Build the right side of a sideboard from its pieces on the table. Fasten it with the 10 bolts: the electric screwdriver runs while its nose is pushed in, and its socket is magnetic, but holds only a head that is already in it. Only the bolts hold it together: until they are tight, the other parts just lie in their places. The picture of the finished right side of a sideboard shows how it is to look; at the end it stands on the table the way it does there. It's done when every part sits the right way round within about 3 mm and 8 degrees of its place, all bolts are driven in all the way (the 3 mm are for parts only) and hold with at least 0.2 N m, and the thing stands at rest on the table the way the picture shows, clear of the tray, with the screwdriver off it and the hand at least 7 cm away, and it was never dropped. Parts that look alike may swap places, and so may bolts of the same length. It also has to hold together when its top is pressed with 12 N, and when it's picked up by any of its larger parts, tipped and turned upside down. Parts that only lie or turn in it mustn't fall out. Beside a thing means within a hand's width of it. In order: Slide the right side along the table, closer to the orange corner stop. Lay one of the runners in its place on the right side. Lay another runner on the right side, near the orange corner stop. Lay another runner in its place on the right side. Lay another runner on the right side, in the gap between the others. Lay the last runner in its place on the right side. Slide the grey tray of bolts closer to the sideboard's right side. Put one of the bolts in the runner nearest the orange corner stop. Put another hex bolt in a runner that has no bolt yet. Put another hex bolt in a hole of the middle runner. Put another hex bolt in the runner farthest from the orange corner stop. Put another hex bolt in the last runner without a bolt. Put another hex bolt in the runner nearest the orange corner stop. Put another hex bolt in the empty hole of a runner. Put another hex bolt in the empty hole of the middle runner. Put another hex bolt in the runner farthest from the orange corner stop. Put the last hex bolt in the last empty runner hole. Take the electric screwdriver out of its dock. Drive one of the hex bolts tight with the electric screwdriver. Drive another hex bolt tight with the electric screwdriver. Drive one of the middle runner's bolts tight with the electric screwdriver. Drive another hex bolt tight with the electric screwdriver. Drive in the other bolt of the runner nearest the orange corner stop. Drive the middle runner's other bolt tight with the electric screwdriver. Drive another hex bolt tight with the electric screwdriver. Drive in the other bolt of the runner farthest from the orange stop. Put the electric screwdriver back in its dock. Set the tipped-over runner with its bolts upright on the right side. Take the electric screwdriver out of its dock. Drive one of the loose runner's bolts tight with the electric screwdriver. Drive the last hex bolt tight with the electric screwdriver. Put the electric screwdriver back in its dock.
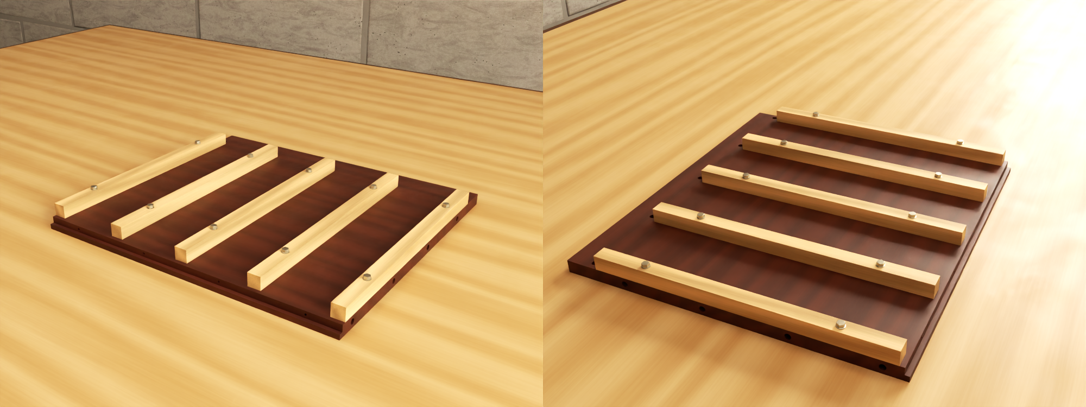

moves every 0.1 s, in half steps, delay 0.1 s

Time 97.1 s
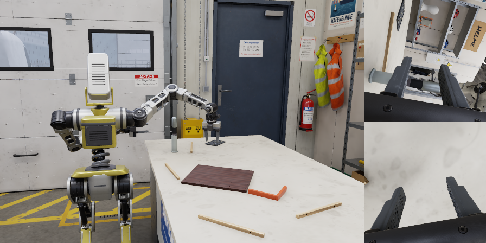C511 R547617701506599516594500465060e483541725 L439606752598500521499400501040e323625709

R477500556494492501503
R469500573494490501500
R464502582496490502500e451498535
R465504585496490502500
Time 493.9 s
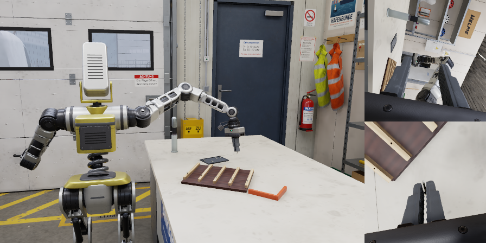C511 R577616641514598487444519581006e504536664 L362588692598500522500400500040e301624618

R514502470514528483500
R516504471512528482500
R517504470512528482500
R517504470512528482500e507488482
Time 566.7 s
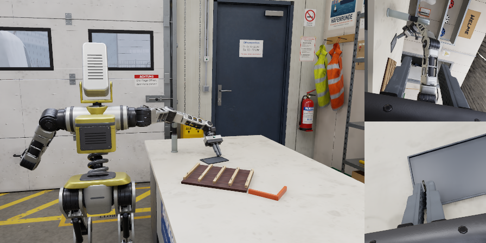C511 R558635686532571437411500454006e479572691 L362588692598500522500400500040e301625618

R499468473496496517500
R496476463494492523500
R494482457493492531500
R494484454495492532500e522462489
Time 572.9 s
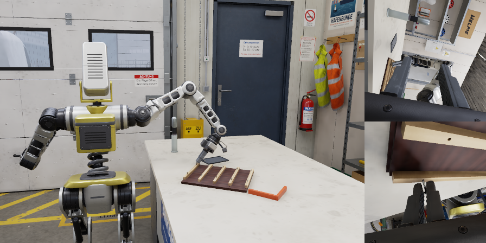C511 R522631637441578478521489403006e508533656 L362588692598500522500400500040e301624618

R500504500
hold
R500504500
R500504500
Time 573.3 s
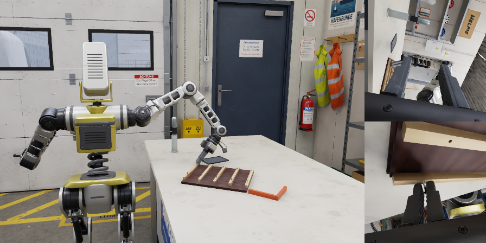C511 R522632637441578478521489403006e509534656 L362588692598500522500400500040e301624618

hold
hold
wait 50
R500500500500500500515
R500500500500500500507
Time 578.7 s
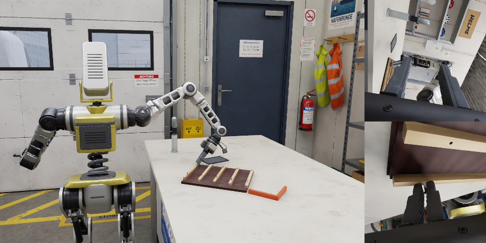C511 R522632637441578478521489403006e509534656 L362588692598500522500400500040e301624618

hold
hold
hold
hold
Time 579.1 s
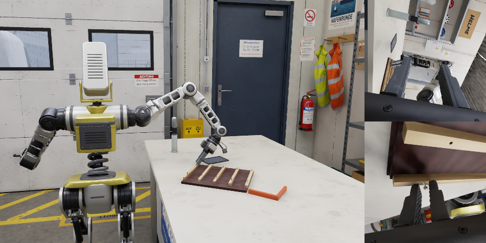C511 R522632637441578478521489403013e509534656 L362588692598500522500400500040e301624618

hold
R500496500
R500490500e498490493
R500478500
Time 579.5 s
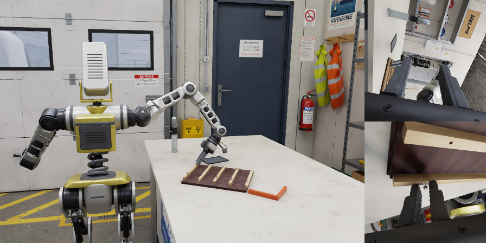C511 R522632637441578478521489403013e509534656 L362588692598500522500400500040e301624618

R499466502501500498504
R495452506499502494500
R491442511498506490500
R485438516495510483500
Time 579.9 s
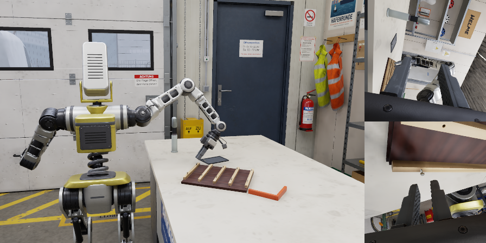C511 R522626637442579479521489403017e505528656 L362588692598500522500400500040e301624618

R481436520492514478503
R479438526490516474500
R477444528490518471500
R479448529491518470500
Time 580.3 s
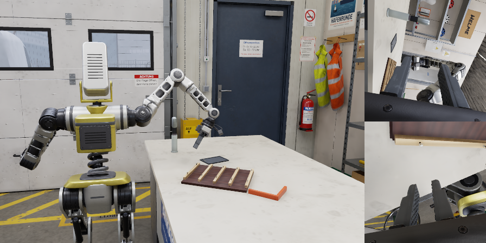C511 R518611642454586479508481402020e489515662 L362588692598500522500400500040e301624618

R483452530491518470500
R487456528491518472500e415480519
R490462528491518472504
R494470526491518470500
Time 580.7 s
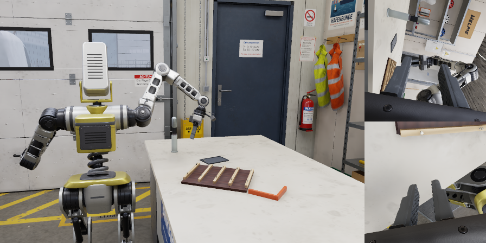C511 R514600649472594478489474404020e469508667 L362588692598500522500400500040e300624618

R496478527491518470500
R500486526490518471500
R503492525490518471500
R507500526491518470500
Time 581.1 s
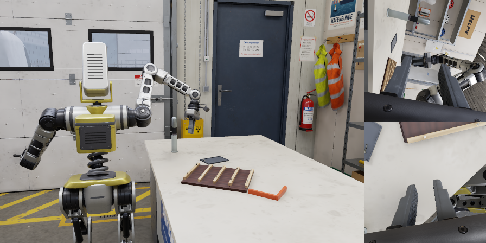C511 R513595654489596475472473408024e453511673 L362588692598500522500400500040e300624618

R513508526491516470504
R518516522491518470500e468540533
R521524522491518470500
R524532522491518470500
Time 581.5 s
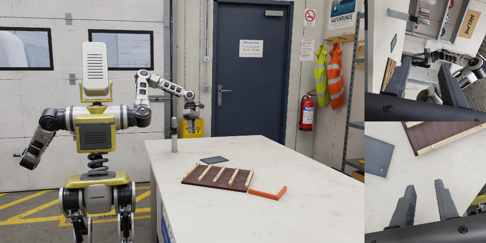C511 R516596660510594467451475416028e442519681 L362588692598500522500400500040e300624618

R528538523491518470500
R531544522491516470500
R534550522491516470504
R535556523491518470500
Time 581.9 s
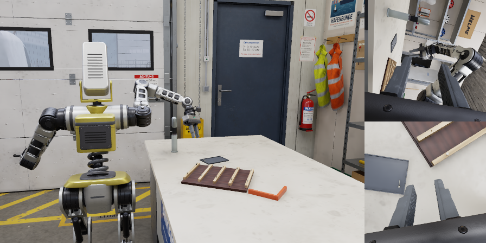C511 R522604665526587457435483426028e439535690 L362588692598500522500400500040e301624618

R535558521491518470500
R533560516493516474500
R530564514495514478500
R522560510495510483500
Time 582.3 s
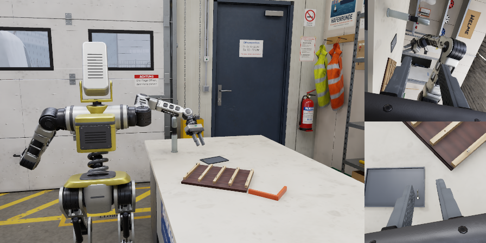C511 R529617670538576447423494436032e439556696 L362588692598500522500400500040e301624618

R512552507497506487500
R506538505e506530499
R503524503 Le500502500
R500512500500500500500
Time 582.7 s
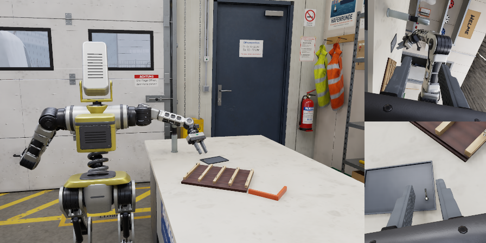C511 R533629671542571443419500441032e441569697 L362588692598500522500400500040e301623618

hold
hold
R500500500
Re503492500
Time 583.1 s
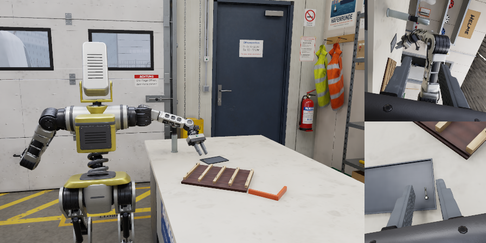C511 R533630671542571443419500441032e441570697 L362588692598500522500400500040e301624618

Le500500500
hold
hold
hold
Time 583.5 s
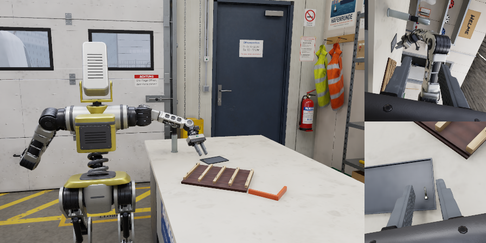C511 R533630671542571443419500441032e441570697 L362588692598500522500400500040e301624618

hold
hold
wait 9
R500500500500500500489
R502504501
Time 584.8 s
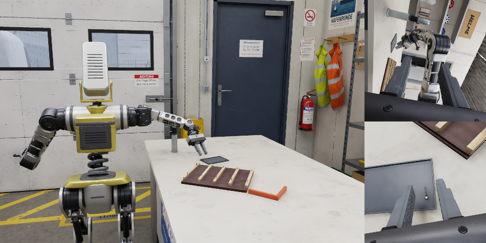C511 R533630671542571443419500441032e441570697 L362588692598500522500400500040e301624618

R503512503
R505518504
R506522505500502500500
R506524505
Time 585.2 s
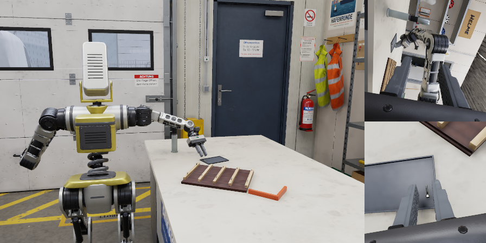C511 R534633672542571443419500441021e442571697 L362588692598500522500400500040e301624618

R505522504
R502514501
R502506501
R500502500
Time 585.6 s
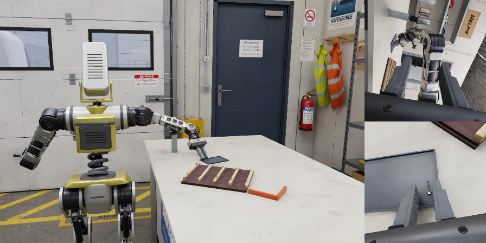C511 R535637673542571443419500441021e444575696 L362588692598500522500400500040e301624618

hold
R500500500500500500496
hold
R500500500
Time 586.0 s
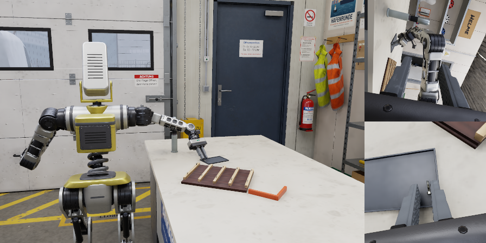C511 R535637673542571443419500441017e444575696 L362588692598500522500400500040e301624618

hold
R500502500500500500496
hold
R500500500500500500496
hold
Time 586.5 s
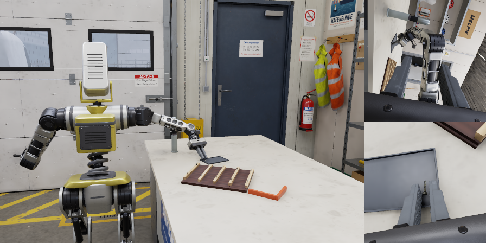C511 R535637673542571443419500441013e444575696 L362588692598500522500400500040e301624618

hold
R500502500
R500506500
R500506500
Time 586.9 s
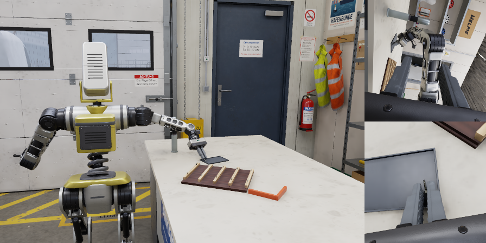C511 R535637673542571443419500441008e444575696 L362588692598500522500400500040e301624618

R500506500
hold
hold
R500504500500500500492
hold
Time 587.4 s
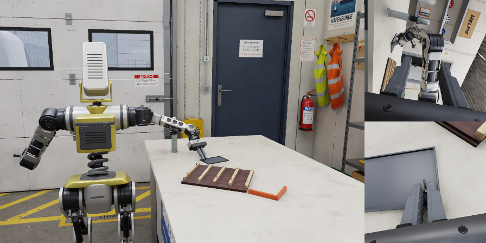C511 R535638673542570443419500441008e444576696 L362588692598500522500400500040e301624618

hold
hold
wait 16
R500504500502500501514
R500504500502500501505e504492501
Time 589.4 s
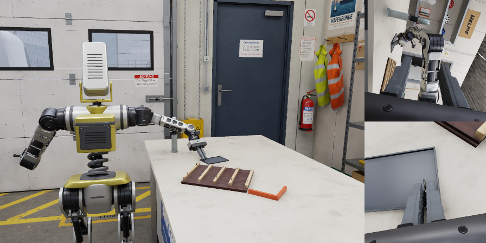C511 R535638673542570443419500441006e444576696 L362588692598500522500400500040e301624618

R498504499499502502500
R501502498
R504500495
hold
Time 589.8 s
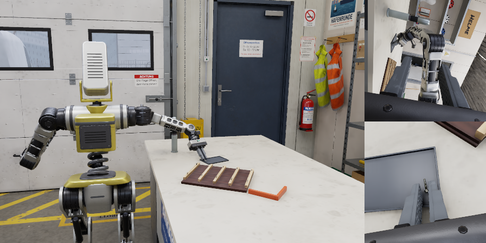C511 R535638673541570442419500442011e444575696 L362588692598500522500400500040e301624618

R500502497
R500502500
R500504500
hold
R500504500500500500489
hold
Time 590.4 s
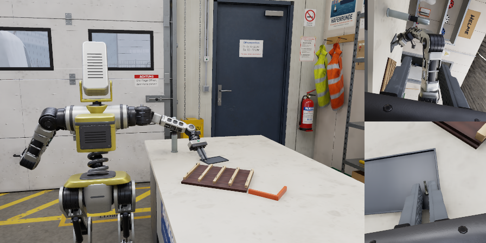C511 R535638672541570442419500442011e445575696 L362588692598500522500400500040e301624618

hold
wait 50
R500502500
R500498500
R500488500
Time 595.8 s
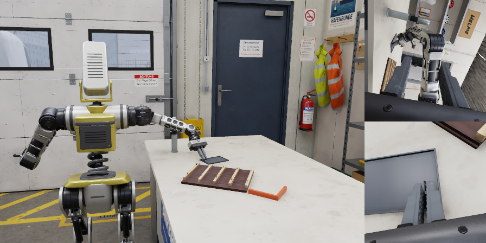C511 R535638672541570442419500442006e445575696 L362588692598500522500400500040e301624618

R501476498502498501500
R500466497501498506500
R502462491500498510500
R503464487497496516500
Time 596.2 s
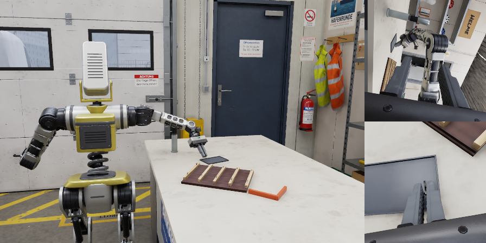C511 R535632672540572443419498441006e445571697 L362588692598500522500400500040e301624618

R504468480498492524500
R503470477500490528500
R503474474500490531500
R503478471500488531500
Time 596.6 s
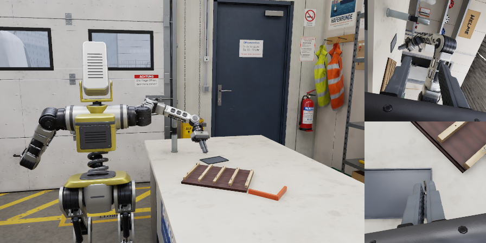C511 R536625667529578445425483436006e450560697 L362588692598500522500400500040e301624618

R503480471502488532500e550440486
R504480473504488534500
R504482473505486532500
R503484471505486532500
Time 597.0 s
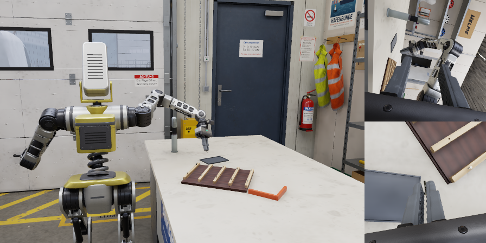C511 R536621661513585449438467429006e461548694 L362588692598500522500400500040e301624618

R501486470505486532500
R503488471508486532500
R501490473509486530500
R503492474512484530500
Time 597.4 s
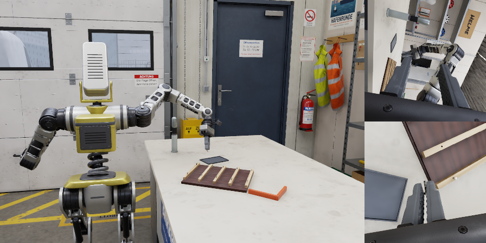C511 R537618654497589454456457421006e472539689 L362588692598500522500400500040e300624618

R503492474512484530500
R504494473512486530500
R504498473513486529500
R503500474514486527500
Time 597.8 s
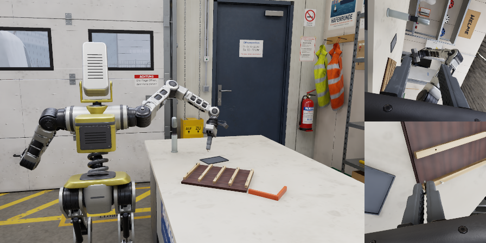C511 R538616648481590461476457413006e484533681 L362588692598500522500400500040e301624618

R503500474516484528500
R503502474516484528500
R503506471517486527500
R504508473520486526500
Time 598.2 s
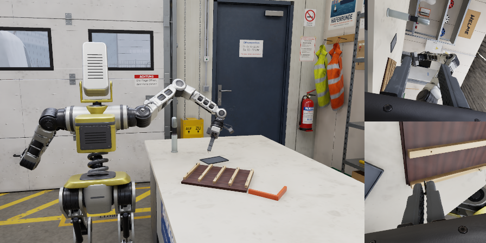C511 R538617642466589469496465406006e494532672 L362588692598500522500400500040e301624618

R503510474520486526500
R503510474521486525500
R505510475521486525500
R503512474521488522500
